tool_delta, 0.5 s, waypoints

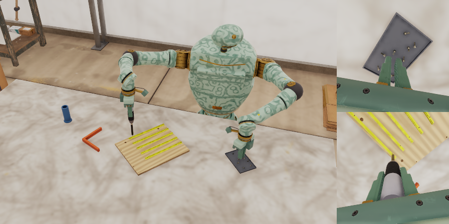R -193 1046 1340, 1 100 0, 3 0 -100, 31. L 368 1196 1178, 1 100 -1, 72 0 69, 9. Base. Camera 1240, 0 61 79, 100 0 0

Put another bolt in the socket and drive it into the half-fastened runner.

R501497512500500500490 L499501516501501500501 B500500500
